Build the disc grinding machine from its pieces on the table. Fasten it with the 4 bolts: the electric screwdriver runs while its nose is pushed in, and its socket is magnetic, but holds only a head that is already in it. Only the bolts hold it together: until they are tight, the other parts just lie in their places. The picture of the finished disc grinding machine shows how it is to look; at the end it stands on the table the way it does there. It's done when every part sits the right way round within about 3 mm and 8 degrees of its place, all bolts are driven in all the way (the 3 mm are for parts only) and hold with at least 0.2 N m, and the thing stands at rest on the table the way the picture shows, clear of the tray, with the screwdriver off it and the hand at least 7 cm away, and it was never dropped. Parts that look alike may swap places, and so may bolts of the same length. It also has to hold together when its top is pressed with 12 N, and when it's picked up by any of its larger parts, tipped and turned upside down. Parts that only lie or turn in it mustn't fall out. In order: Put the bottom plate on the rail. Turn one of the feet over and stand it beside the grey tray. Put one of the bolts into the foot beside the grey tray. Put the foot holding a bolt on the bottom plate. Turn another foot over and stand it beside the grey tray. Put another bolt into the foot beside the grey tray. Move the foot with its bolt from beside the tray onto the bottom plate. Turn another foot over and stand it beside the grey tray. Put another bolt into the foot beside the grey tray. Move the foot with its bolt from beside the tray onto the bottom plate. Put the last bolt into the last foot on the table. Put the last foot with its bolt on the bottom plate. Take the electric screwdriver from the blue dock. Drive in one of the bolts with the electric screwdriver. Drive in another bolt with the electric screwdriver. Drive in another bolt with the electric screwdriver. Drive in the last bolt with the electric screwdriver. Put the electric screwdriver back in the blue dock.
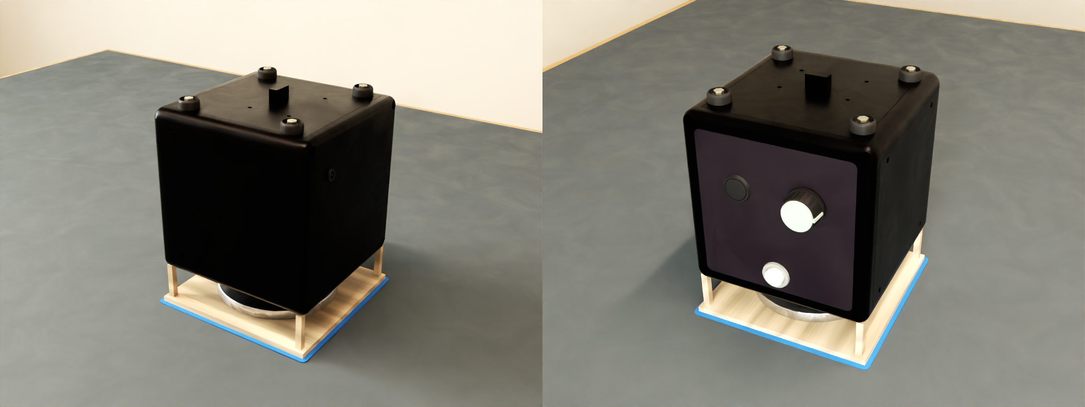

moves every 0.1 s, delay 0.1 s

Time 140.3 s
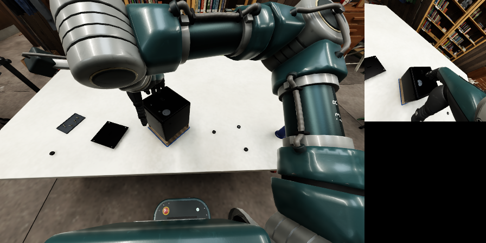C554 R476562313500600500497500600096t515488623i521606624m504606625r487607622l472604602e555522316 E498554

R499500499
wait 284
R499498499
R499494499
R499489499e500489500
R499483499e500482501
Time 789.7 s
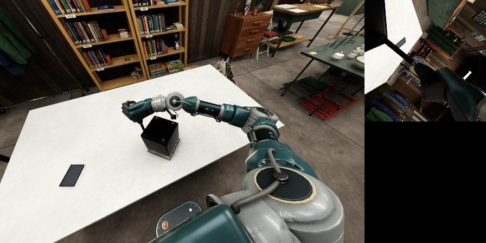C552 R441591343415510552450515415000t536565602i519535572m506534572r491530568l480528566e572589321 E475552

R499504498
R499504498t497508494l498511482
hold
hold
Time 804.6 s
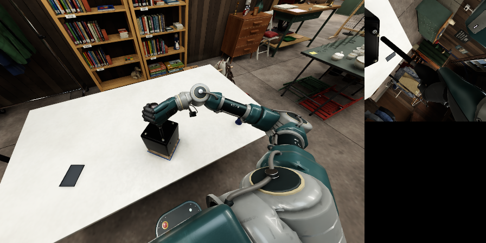C552 R463585331406512533469515406000t537565602i520535572m505534571r491529568l480529566e590585311 E475552

R496502500499500497500l499511482
R496503500499500497500
R496503499499500497500t498507496
R496503499499500497500
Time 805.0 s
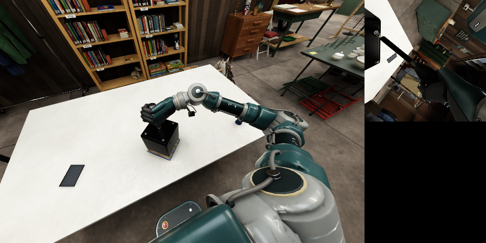C552 R461587332407515533469514406000t536565602i519535572m505534571r491529568l480529566e588585312 E475552

R496503500499500497500
R495503500499500498500l498510481
R496503499499500498500
R498503499
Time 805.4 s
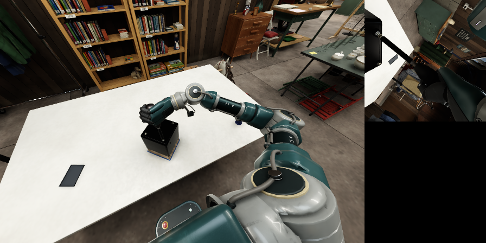C552 R459588332407518532470513406000t537565602i519535572m505534571r491529568l480529566e586585314 E475552

R499502499m500510483r499513482
R500502499t497507496
R500502498
R500503498
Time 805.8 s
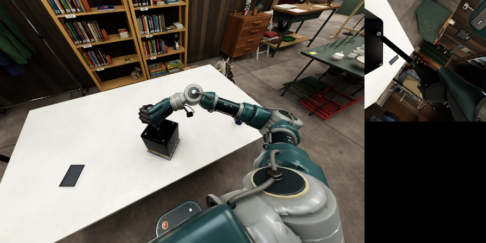C552 R459590333407519532470513406000t537565602i519535572m505534571r491529568l480528566e585586314 E475552

hold
hold
hold
hold
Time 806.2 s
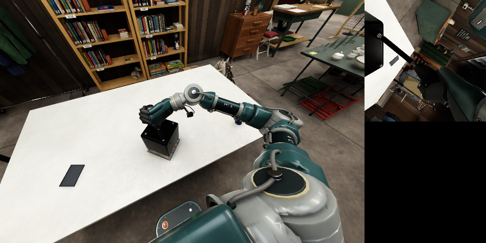C552 R459590333408521532470513406000t537565602i519535572m505534571r491530568l480528566e585585314 E475552

hold
Rt497507495
hold
hold
R499502499
